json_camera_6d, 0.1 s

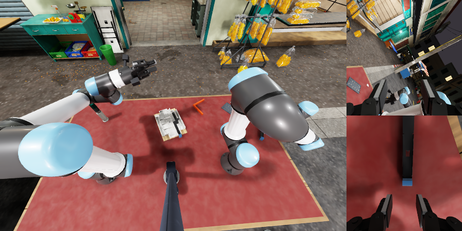R 681 120 818, -2 57 82, 91 36 -22, 35. L -102 -235 555, 91 -39 15, 11 -12 -99, 50. Camera 852, 0 -56 -83
{"right": {"position": [0.681, 0.120, 0.818], "rotation": [0.417, -0.741, 0.526, 0.909, 0.355, -0.219], "gripper": 0.035}, "left": {"position": [-0.102, -0.235, 0.555], "rotation": [-0.405, -0.912, 0.065, 0.109, -0.119, -0.987], "gripper": 0.050}}

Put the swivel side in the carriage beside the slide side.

{"right": {"position": [0.686, 0.135, 0.836], "rotation": [0.432, -0.735, 0.522, 0.902, 0.360, -0.240], "gripper": 0.038}, "left": {"position": [-0.101, -0.235, 0.555], "rotation": [-0.408, -0.910, 0.068, 0.103, -0.119, -0.988], "gripper": 0.050}}
